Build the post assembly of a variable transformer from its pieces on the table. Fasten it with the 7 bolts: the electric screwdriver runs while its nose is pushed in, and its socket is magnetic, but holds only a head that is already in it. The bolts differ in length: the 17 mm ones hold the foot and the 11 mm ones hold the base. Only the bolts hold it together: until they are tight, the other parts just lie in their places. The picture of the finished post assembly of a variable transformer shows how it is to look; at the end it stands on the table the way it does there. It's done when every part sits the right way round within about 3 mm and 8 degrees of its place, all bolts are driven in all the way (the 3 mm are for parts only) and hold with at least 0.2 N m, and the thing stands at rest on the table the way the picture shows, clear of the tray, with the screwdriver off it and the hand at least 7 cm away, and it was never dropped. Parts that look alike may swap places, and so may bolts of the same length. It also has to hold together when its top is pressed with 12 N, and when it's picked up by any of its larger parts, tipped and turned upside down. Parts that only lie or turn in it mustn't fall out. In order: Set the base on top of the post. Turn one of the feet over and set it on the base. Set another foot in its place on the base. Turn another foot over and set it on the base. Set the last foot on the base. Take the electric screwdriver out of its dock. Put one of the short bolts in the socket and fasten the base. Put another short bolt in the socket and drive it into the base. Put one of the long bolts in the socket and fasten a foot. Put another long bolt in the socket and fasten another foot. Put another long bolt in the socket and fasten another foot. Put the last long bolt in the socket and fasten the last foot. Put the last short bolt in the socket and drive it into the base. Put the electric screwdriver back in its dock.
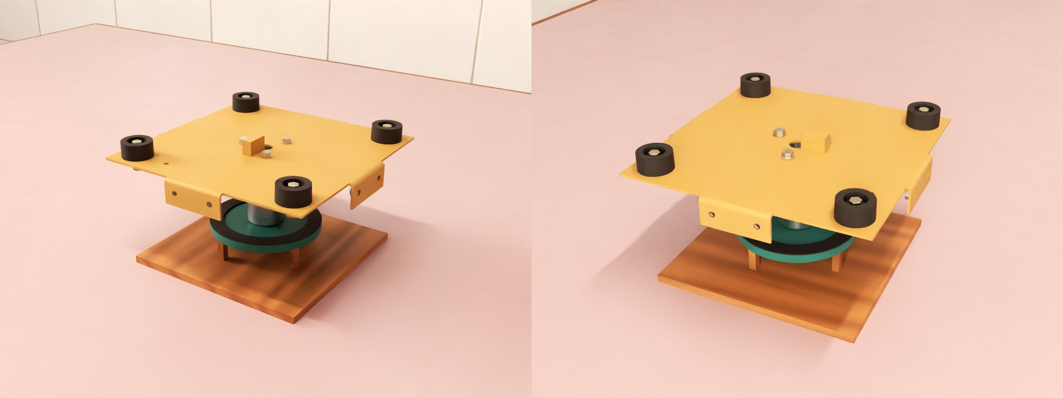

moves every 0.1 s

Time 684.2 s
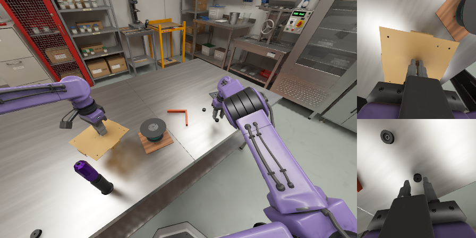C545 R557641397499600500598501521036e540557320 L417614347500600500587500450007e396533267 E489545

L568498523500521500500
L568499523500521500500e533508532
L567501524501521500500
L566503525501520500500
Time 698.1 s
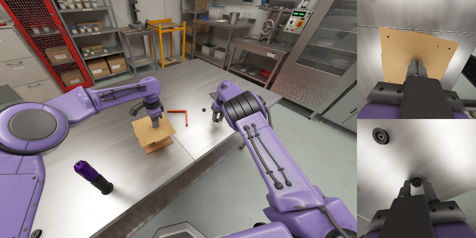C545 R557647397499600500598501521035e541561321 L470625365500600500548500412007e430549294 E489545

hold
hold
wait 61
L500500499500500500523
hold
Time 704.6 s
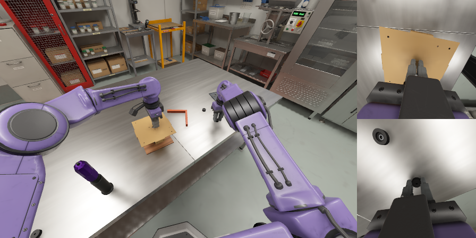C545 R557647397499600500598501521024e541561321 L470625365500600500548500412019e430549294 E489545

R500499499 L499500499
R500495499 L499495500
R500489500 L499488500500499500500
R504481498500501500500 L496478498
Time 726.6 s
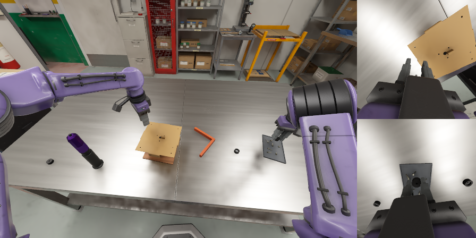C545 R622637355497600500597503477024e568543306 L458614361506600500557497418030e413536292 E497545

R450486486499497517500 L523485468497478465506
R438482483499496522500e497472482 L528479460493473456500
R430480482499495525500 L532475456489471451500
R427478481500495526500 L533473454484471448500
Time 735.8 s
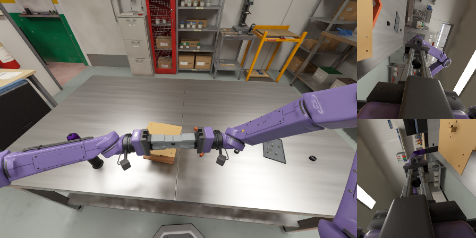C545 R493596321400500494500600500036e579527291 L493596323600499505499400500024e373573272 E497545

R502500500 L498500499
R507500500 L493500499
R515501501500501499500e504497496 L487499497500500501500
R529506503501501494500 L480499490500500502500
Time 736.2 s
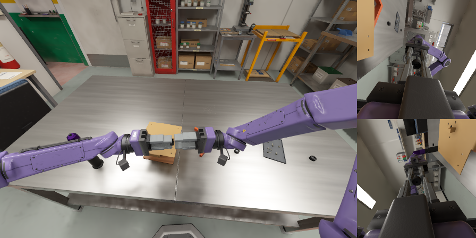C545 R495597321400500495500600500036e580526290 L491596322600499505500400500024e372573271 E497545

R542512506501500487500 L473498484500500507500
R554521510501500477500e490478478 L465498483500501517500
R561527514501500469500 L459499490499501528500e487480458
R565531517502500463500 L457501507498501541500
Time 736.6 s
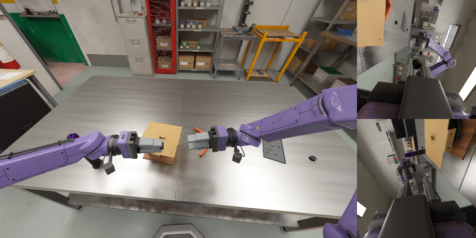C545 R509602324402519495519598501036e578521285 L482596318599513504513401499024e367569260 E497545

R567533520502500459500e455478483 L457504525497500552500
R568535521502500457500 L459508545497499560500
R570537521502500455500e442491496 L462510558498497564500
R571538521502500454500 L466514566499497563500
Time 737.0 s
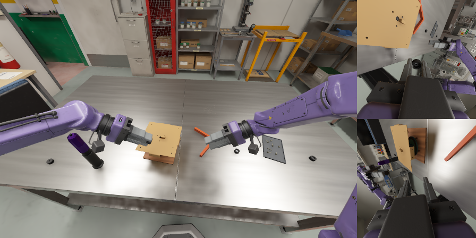C545 R529613330419558496558581503036e565516281 L470599327578563501563422502024e374551263 E497545

R572539520502500454500e437507507 L471516570499498560500
R572540520502500454500 L478521571499498554500
R571540520502500454500e452517514 L485526570499499548500
R567540520502500456500e466518515 L493532566500500539500
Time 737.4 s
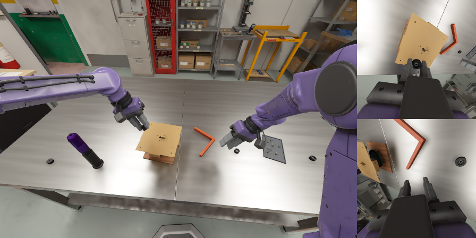C545 R551625336454589497589546505036e548518284 L462605348529596500595471505024e401531280 E497545

R560538519502500459500e478517516 L499536559501500530500
R550534516502500466500e485517517 L504537548501500520500
R538530512502499474500e490516516 L506534536501500512500
R525523508502499483500 L506527525
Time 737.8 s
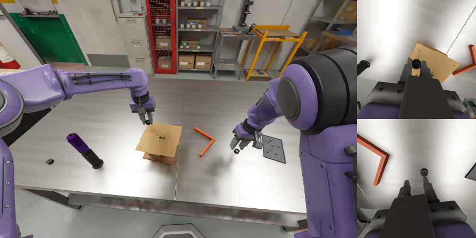C545 R567636341490600499599510505036e543523289 L462616364503600499600497505024e421535294 E497545

R514518504e499509509 L505519516501501503500
R506511502501500494500 L503511509
hold
hold
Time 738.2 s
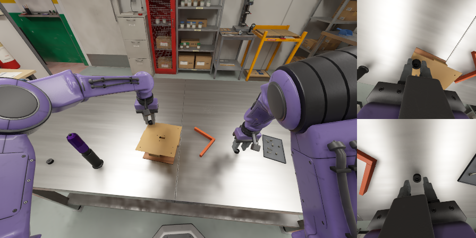C545 R571641342499600500600501506036e542526291 L463621368501600500600499504024e424539297 E497545

hold
R500500500
hold
hold
hold
L500500500
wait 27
L500501501
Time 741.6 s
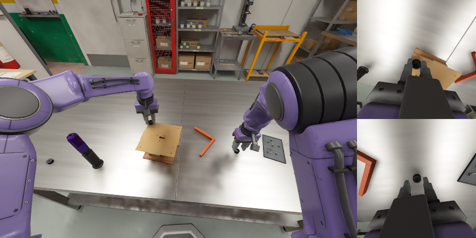C545 R571641342500600500600500505036e542526291 L463621369501600500600499504024e425539298 E497545

L500503502
L500505502
L500506501
L499505500
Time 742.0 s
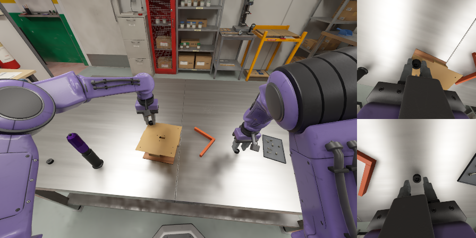C545 R571641342500600500600500505036e542526291 L463622369501600500600499504024e425540298 E497545

L499504500
L499504500
hold
L500503500
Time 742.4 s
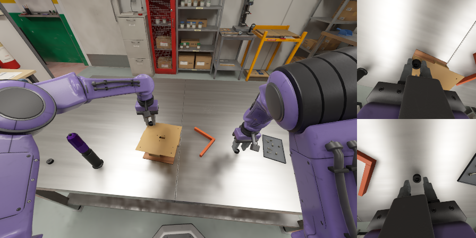C545 R571641342500600500600500506036e542526291 L463624369501600500600499504024e425540298 E497545

L500503500
hold
L500500500
hold
hold
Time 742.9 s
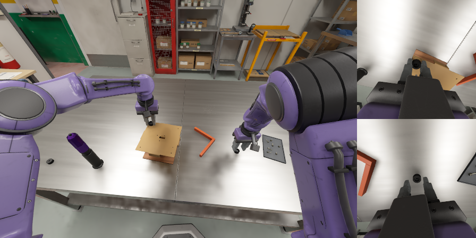C545 R571641342500600500600500506036e542526291 L463624369501600500600499504024e425540298 E497545

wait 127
R500502500
R501506501
R501510501e509503506
R502513501
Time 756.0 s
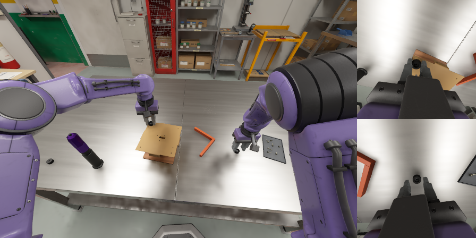C545 R571642343500600500600500505036e543527292 L463624369501600500600499504024e425540298 E497545

R501514501
R501513501
R500510500
hold
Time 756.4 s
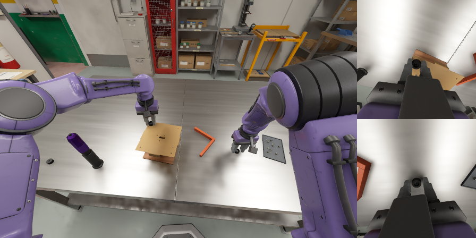C545 R571646343500600500600500505036e545528294 L463624369501600500600499504024e425540298 E497545

hold
hold
R500500500500500500464
R500500500
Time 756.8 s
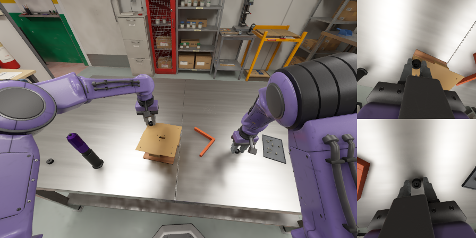C545 R571647343500600500600500505034e545528295 L463624369501600500600499504024e425540298 E497545

hold
hold
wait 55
Re511496499
Re525493498
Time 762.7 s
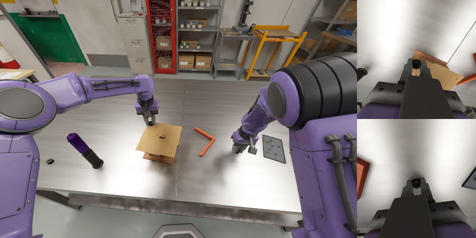C545 R571647343500600500600500506024e546528295 L463624369501600500600499504024e425540298 E497545

Re538490497
Re544491496 L501500500
R500500500e547493495
Re547496495
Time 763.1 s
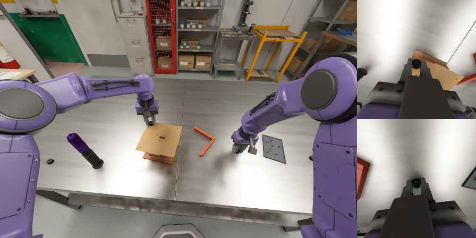C545 R571647343500600500600500505024e557525294 L463624369501600500600499504024e425540298 E497545

Re547499494
Re547501494 L500500500
Re547504494
Re547507493
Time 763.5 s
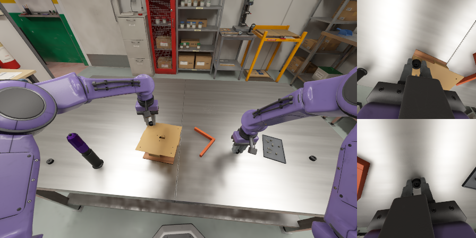C545 R571647343499600500600501506024e572525292 L463624369501600500600499504024e425541298 E497545

Re548511492
Re549515491
R500500501e551519491
Re552524490
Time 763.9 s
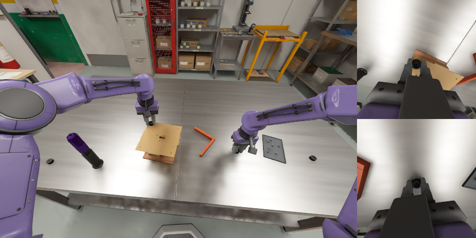C545 R571647343499600500600501506024e587529289 L463624369501600500600499504024e425540298 E497545

Re553530489
Re552535488
Re551541488
Re547545487
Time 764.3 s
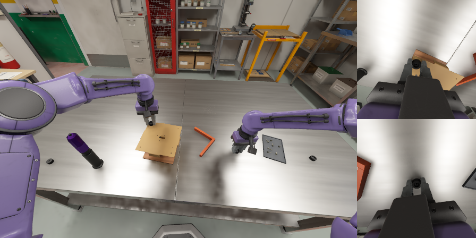C545 R571647343499600500600501506024e603539286 L463624369501600500600499504024e425541298 E497545

Re543549487
Re537551487
Re528543489 L500500500500500500515
L500500500500500500512
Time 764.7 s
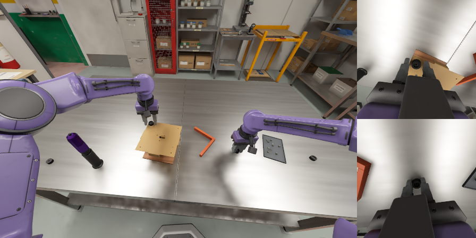C545 R571646343499600500600501506024e615553283 L463623369501600500600499504038e425540298 E497545

R501496501 L500496500
R500491500 L499490499
R497479500 L496481498
R492465499e501490493 L489472496
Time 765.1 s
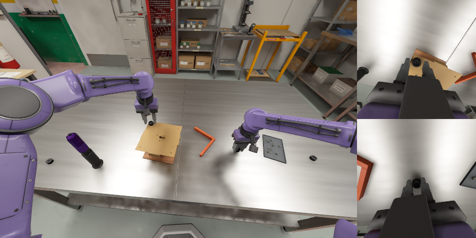C545 R571643343500600501600500505024e617556281 L462620369501600500600499504036e425539297 E497545

R480455497 L476468491
R466452496 L459469485
R452455495 L445474480
R442460494e473470517 L435480477e453484469
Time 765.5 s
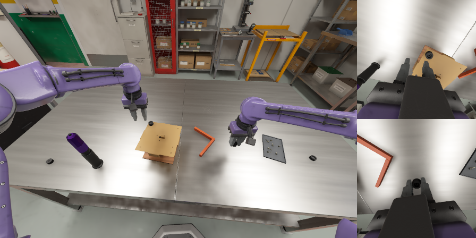C545 R560629342500600501600500505024e614549281 L450611365501600501600499504036e417533292 E497545

R436466494 L431486476
R432472495 L429492476
R430477495e456476525 L429497476e453500467
R428482496 L428500477
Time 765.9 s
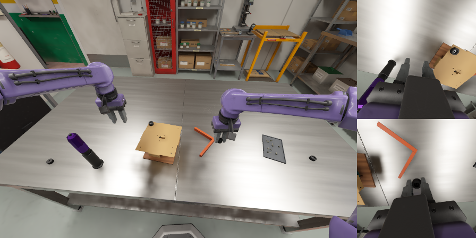C545 R540620340500600500600500505024e602540288 L429608358501600501600499504036e403531281 E497545

R427485495 L428503477
R427488496e448485523 L430504477e460510468
R427489495 L431506477
R426491495e445492520 L431507477
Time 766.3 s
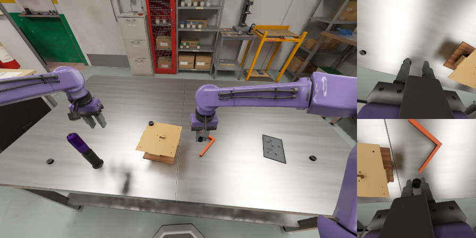C545 R518616339500600500600500505024e586535295 L408609351501600501600499504036e390533271 E497545

R426492494 L430510476
R426494494 L430513475e467521469
R426496493 L429516475
R426498493e440505511 L429519474
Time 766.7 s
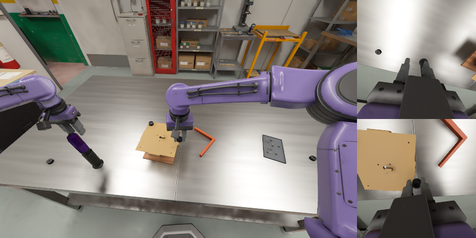C545 R495615337500600500600500505024e568533300 L386613343501600501600499504036e379539262 E497545

R427500493 L430521475
R427502493 L432524475e476530475
R429505493 L433526476
R431507495e440521501 L434528477
